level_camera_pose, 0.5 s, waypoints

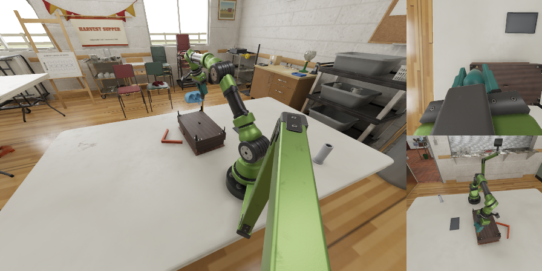R 1 312 892, 30 93 22, 58 0 -81, 39. Camera 561, 0 60 80, 100 0 0
R500578473530593522558500419039

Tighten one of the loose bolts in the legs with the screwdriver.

R500579473530593521558500419000
